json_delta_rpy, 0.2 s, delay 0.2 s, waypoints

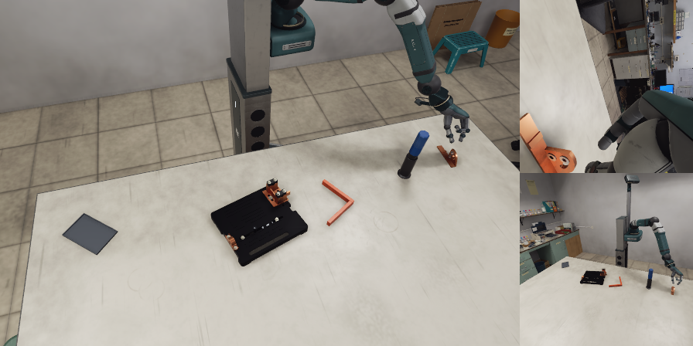R 539 -530 90, -7 -61 -79, 99 -14 1, 9, tips 15 30 124, 15 64 125, 7 43 74. Base. Camera -448 -1239 1047, 20 61 -76, 95 -30 0

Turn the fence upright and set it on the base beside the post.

{"arm": {"position": {"x": -0.6, "y": -1.9, "z": -10.0}, "rotation": {"roll": -2.2, "pitch": 1.0, "yaw": 1.6}, "thumb": {"thumb_x": -0.3, "thumb_y": 0.8, "thumb_z": -0.2}, "index": {"index_x": -0.2, "index_y": 0.2, "index_z": 0.0}, "middle": {"middle_x": 0.0, "middle_y": 0.0, "middle_z": 0.1}}, "base": {"forward": 0.4, "left": 0.0, "turn_left": 0.0}}
